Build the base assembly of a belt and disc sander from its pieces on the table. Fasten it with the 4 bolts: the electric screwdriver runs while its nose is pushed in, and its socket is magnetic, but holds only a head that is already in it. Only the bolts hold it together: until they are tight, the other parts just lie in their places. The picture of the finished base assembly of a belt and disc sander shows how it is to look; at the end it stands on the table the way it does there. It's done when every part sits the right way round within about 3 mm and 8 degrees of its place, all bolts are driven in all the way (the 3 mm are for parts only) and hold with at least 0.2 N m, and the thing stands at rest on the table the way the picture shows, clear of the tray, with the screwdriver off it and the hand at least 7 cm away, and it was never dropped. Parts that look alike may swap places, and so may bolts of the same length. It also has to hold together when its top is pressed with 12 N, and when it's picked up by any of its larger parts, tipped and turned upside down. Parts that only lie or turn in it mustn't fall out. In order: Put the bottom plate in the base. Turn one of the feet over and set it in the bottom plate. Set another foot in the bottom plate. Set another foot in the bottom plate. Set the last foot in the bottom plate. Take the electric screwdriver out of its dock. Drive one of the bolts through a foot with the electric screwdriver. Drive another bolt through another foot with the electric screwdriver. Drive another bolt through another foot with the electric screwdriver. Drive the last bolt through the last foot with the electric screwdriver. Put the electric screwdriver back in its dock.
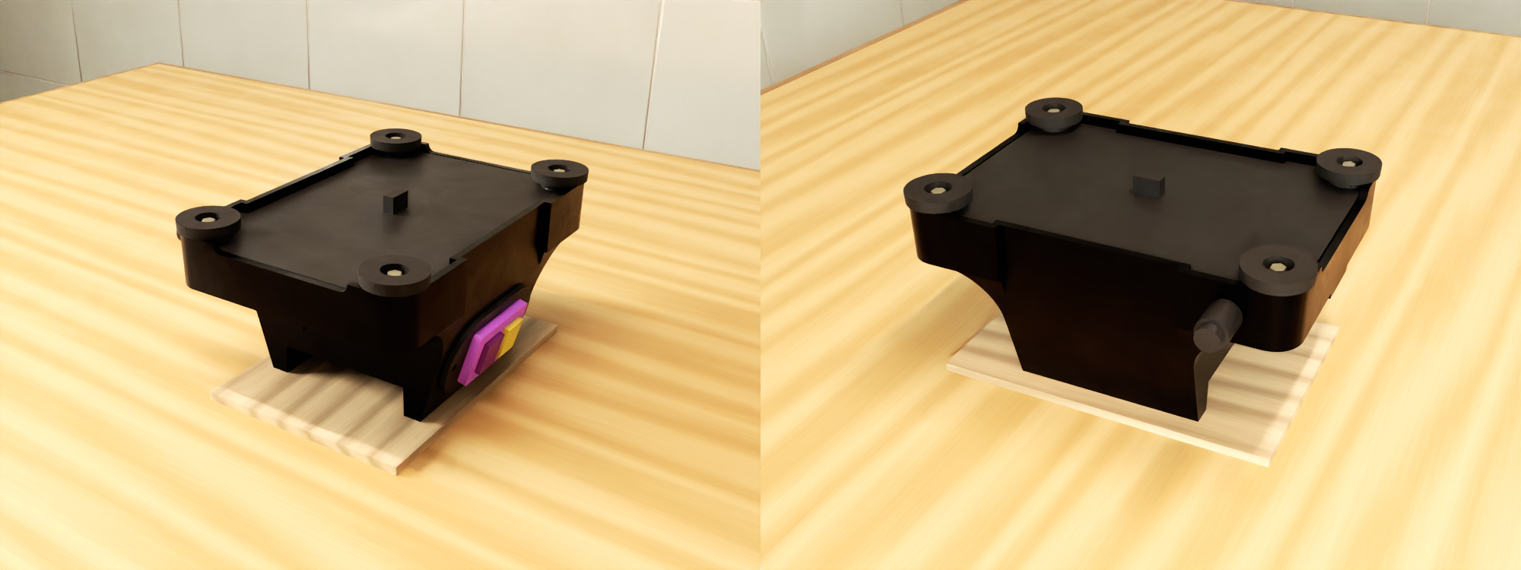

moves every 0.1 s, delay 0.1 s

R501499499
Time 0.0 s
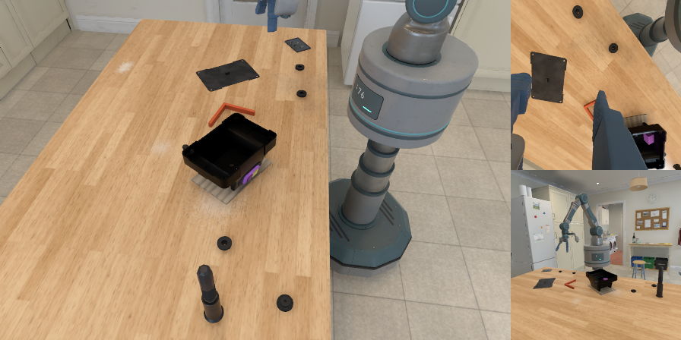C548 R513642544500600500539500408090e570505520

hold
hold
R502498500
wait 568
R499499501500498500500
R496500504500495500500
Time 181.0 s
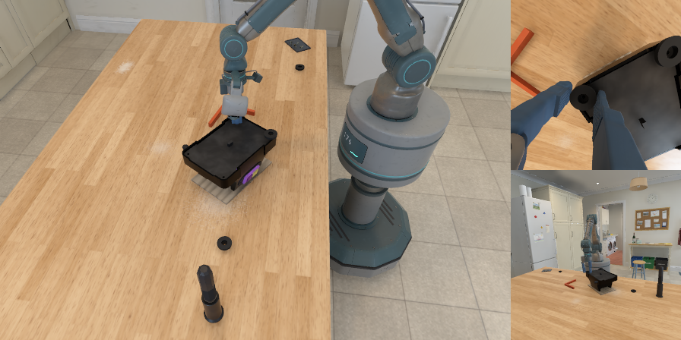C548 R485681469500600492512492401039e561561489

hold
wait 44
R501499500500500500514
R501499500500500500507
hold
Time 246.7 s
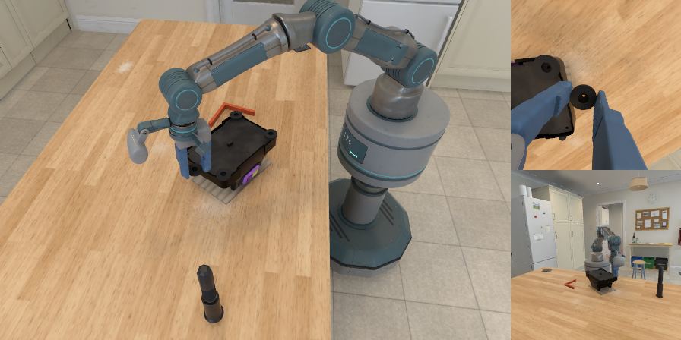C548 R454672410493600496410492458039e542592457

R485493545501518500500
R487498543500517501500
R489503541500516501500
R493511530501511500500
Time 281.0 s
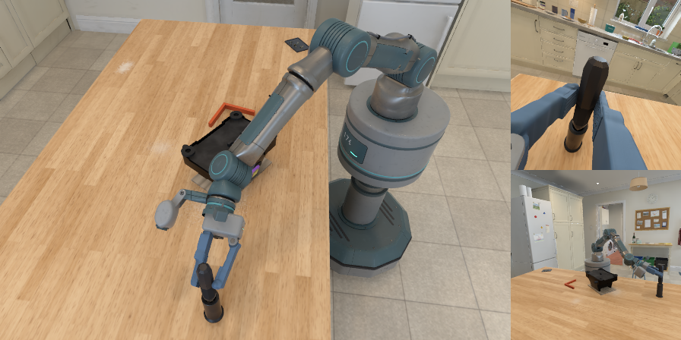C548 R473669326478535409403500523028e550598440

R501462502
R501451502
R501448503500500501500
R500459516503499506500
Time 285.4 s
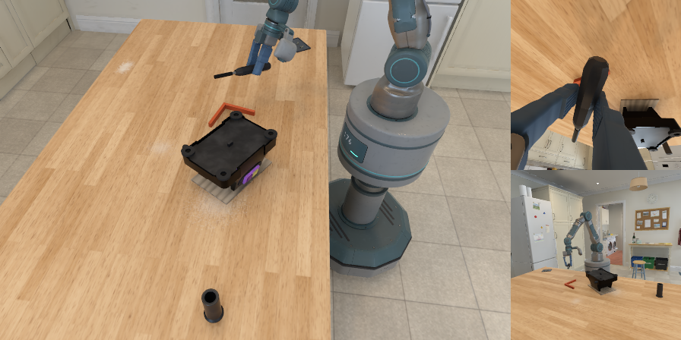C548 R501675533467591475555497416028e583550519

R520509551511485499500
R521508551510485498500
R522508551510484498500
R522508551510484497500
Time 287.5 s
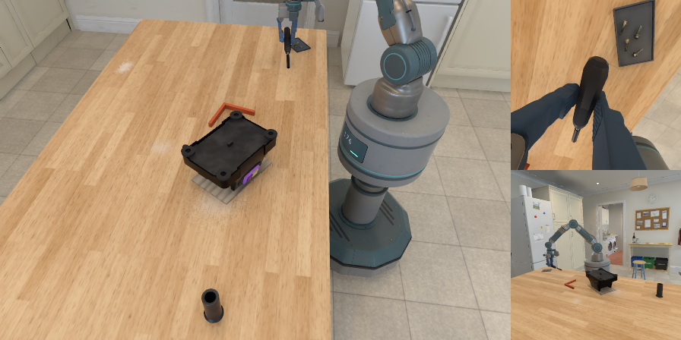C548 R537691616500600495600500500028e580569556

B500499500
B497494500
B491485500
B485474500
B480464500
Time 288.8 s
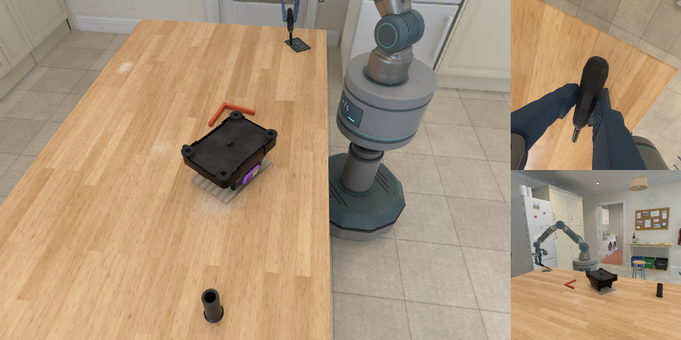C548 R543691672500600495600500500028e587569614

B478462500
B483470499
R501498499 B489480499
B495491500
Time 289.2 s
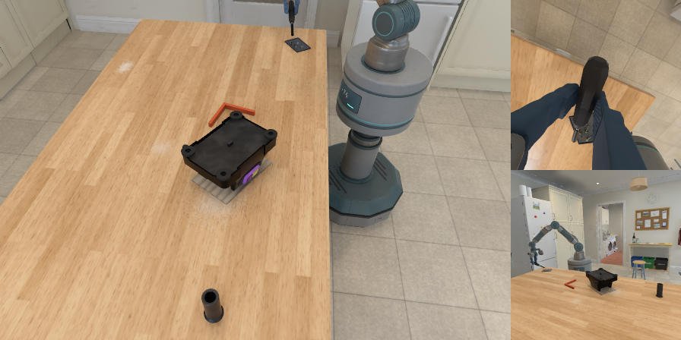C548 R546691689500600495600500500028e589569630

hold
hold
hold
hold
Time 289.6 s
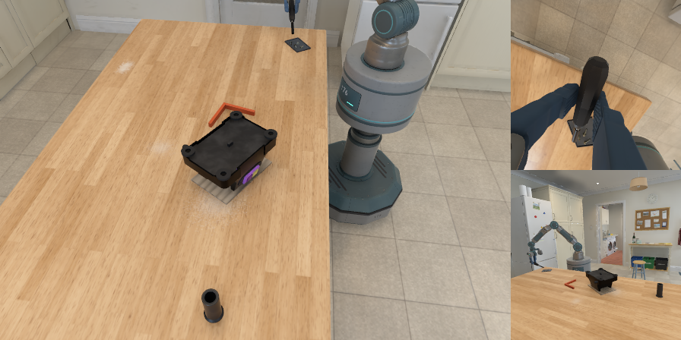C548 R546691690500600496600500500028e589569630

hold
hold
hold
hold
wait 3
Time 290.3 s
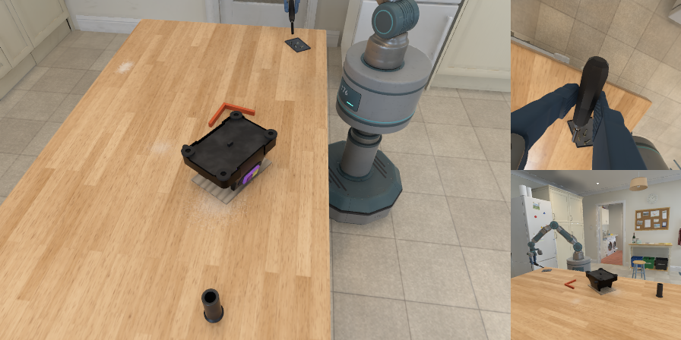C548 R546691690500600495600500500028e589569630

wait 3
R501498499
R501500498
R501501497
R501503498
R501503499
hold
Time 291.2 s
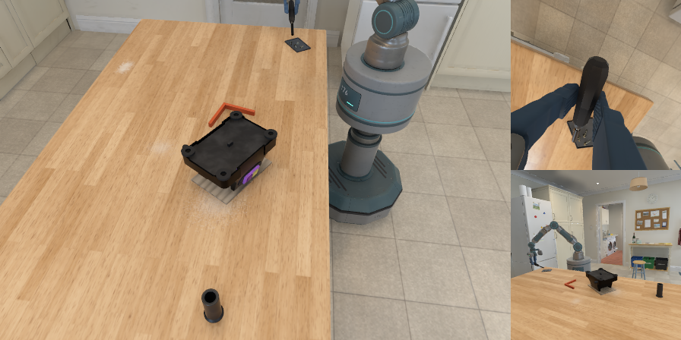C548 R546693690500600495600500500028e588570631

hold
hold
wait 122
R500498500500500499500
R499497503500499497500
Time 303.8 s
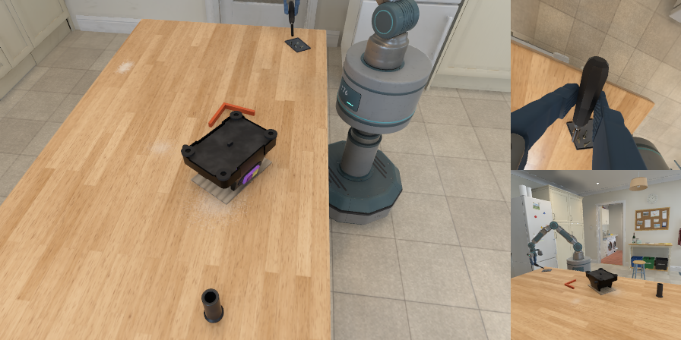C548 R546693690500600495600500500028e588570631

R498497505499500494500
R498497508499501492500
R497497510500501490500
R497497510501501490500
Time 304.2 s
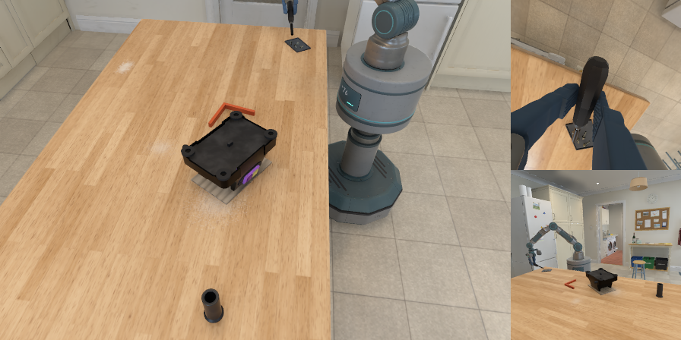C548 R544693693510599495599490500028e583575634

R497499509501501491500
R498502507501501492500
R499505504501501494500
R500507502
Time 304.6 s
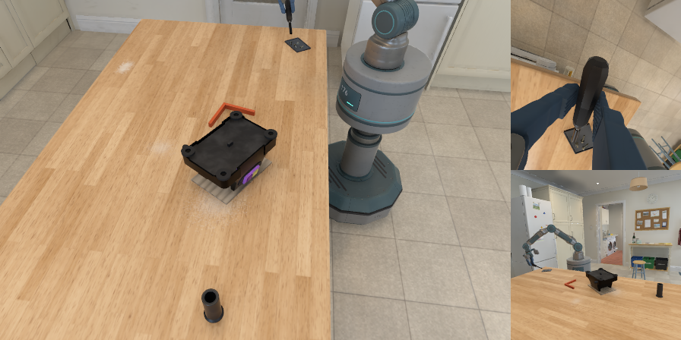C548 R543694697524597496597476498028e577581636

R501506500
hold
hold
hold
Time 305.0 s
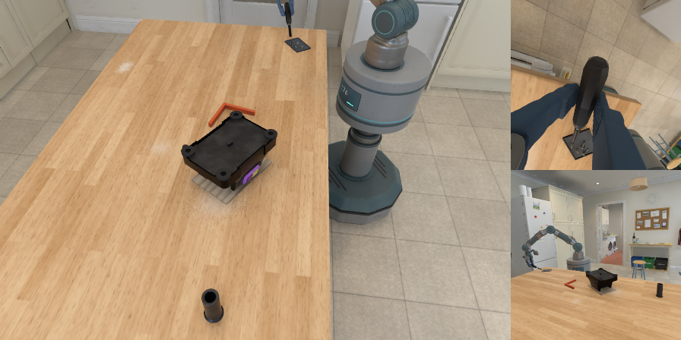C548 R543697697525597496597475498028e577582637

R501498499
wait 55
R501498498
R501498496
R500499494
R500499494
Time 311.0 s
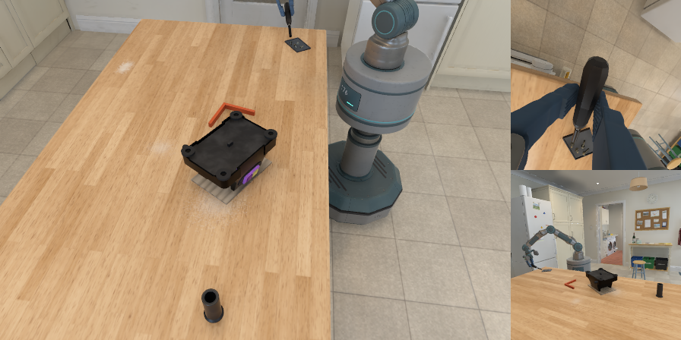C548 R543697696525597496597475498028e577582636

R501499494
R502499495
R502500494
R501500494
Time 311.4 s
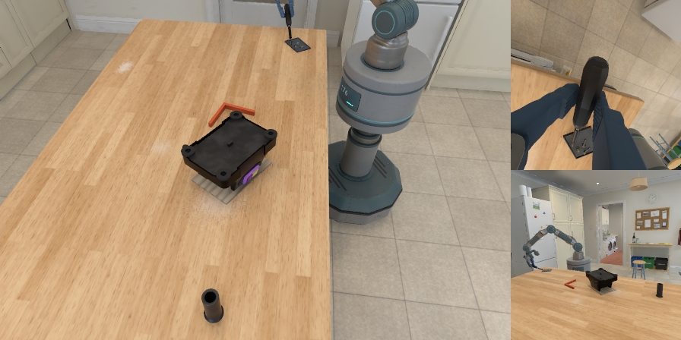C548 R543698694525597496597475498028e577581635

R501500494
R501499494
R502499494
R501500495
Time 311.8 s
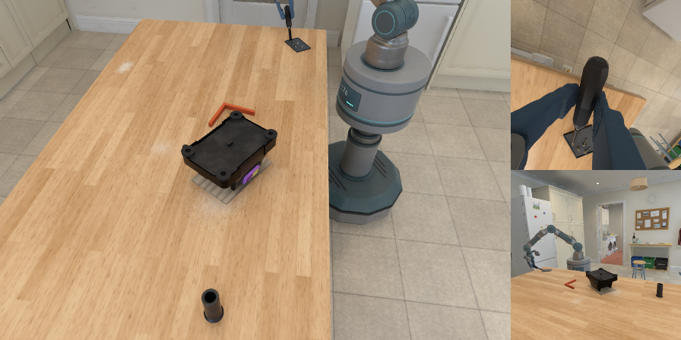C548 R543698691525597496597475498028e576580634

R501500495
R501500495
R502499495
R502499496
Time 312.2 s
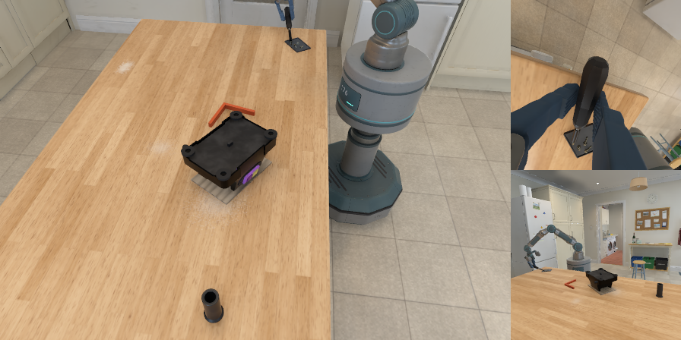C548 R543699689525597496597475498028e576579633

R501499497
R500499497
R501499497
R501498497
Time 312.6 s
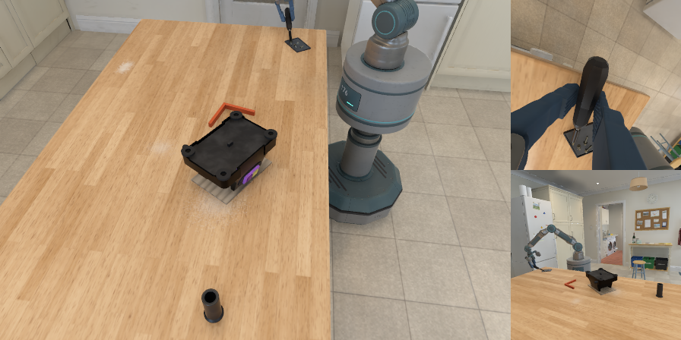C548 R543700688525597496597475498028e576579633

hold
R501496498
R501495499
R501494502
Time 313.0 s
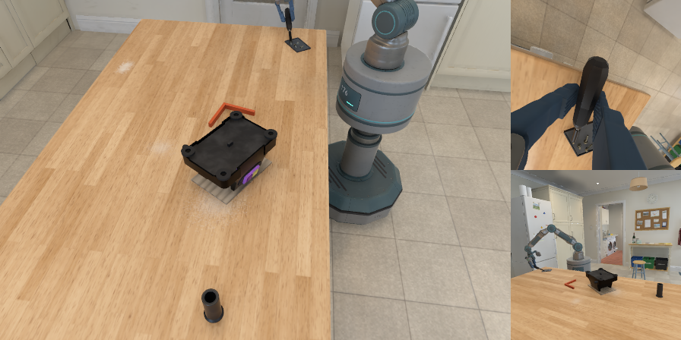C548 R543700687525597496597475498028e576579633

R501494504
R501494504
R501495504
R501495504
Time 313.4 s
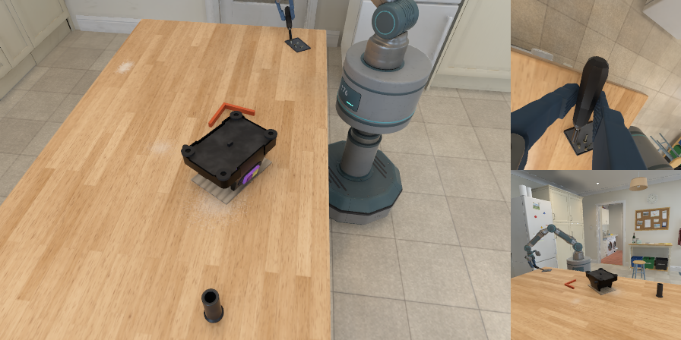C548 R543698689525597496597475498028e577579633

R501495504
R501495505
R501496505
R500496505
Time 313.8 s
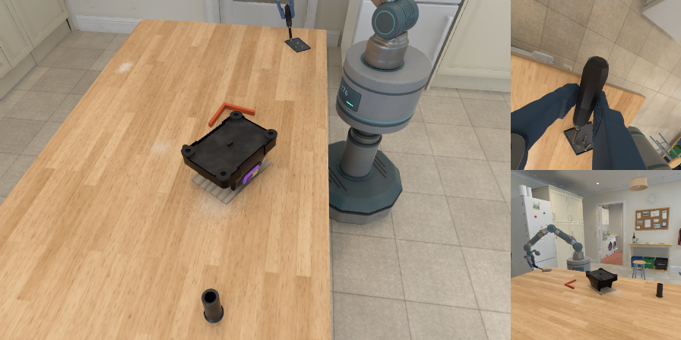C548 R543697691525597496597475498028e577579634

R500496505
R501496505
R501496505
R501496504
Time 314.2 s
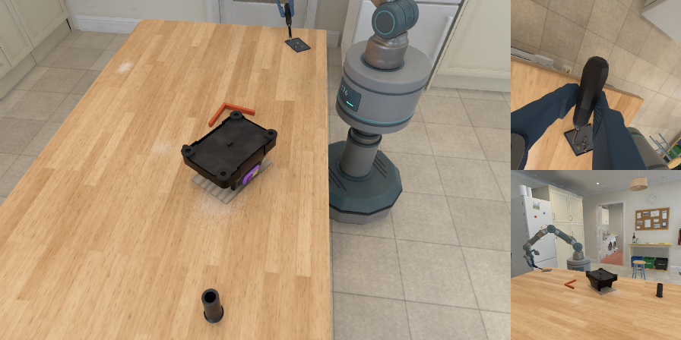C548 R543696694525597496597475498028e577580635

R501496504
R501496504
hold
hold
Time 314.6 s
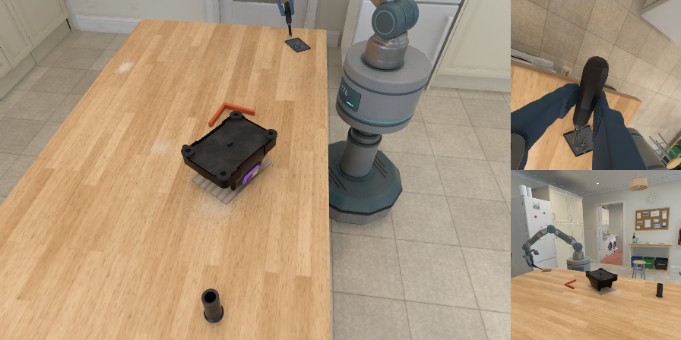C548 R543695696525597496597475498028e577581636

hold
hold
R501497500
hold
hold
R501498499
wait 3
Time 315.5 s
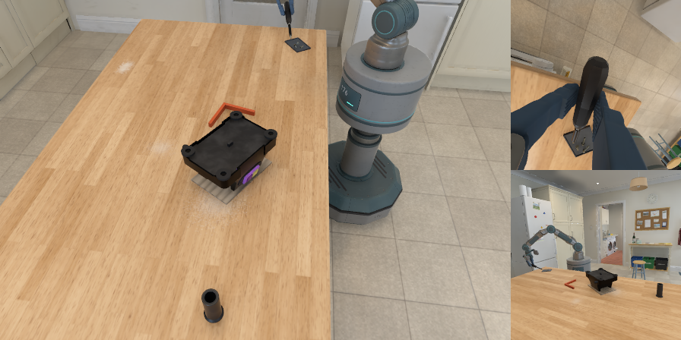C548 R542695696525597496597475498028e577581636

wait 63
R501496499
R501492499
R499486495500499500500
R495479486502497499500
R490474475504495497500
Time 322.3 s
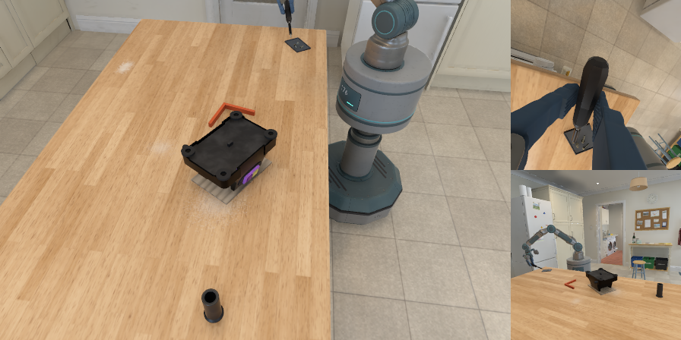C548 R542692694525597497597475499028e577578632

R486473464505493496500
R484476458506492496500
R483479456507491497500
R483480456507491497500
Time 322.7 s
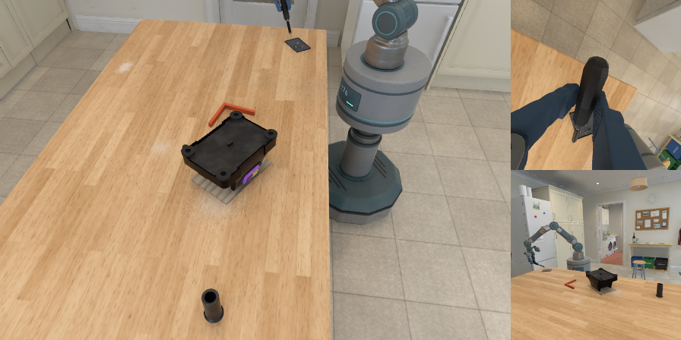C548 R535682678530595509595469507028e576568617

R483481456507491497500
R483482455507492498500
R483483454507492499500
R483483454507491499500
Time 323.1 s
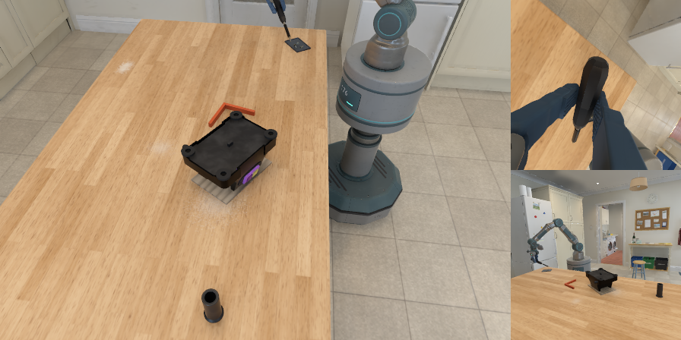C548 R527674659531592525592465515028e576561601

R483483455507491500500
R484484454507491501500
R484484454507491501500
R484484454508491501500
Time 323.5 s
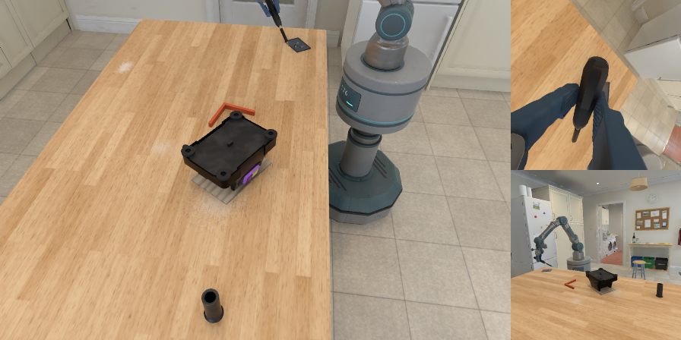C548 R520668639526588540590462524028e577556588

R483484454507491502500
R484484453507491503500
R485484453507491503500
R484484453507490504500
